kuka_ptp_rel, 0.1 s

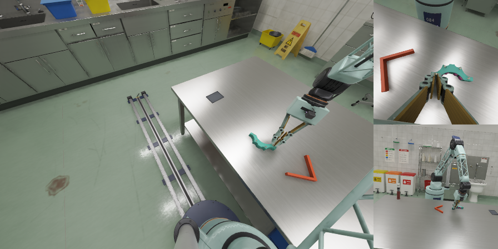R joints -5 40 113 3 55 6, 580 56 49, -45 0 -89, 5 100 -3, 6. Torso joints 8. Base. Head 38 56. Camera 36 254 666, 44 35 -83, 62 -79 0

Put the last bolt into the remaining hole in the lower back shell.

GRIP(13.1)
